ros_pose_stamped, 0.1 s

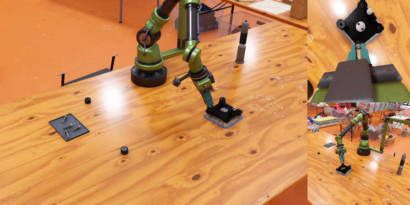R 386 9 73, 16 34 -93, 92 -39 2, 14. Camera 1199 -852 815, -68 50 -54, 59 81 1
pose: {position: {x: 0.3855, y: 0.0093, z: 0.0734}, orientation: {x: -0.817, y: -0.545, z: -0.162, w: 0.098}}
gripper: {position: 0.0135}

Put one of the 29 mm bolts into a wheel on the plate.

pose: {position: {x: 0.3855, y: 0.0093, z: 0.0694}, orientation: {x: -0.816, y: -0.546, z: -0.162, w: 0.097}}
gripper: {position: 0.0000}
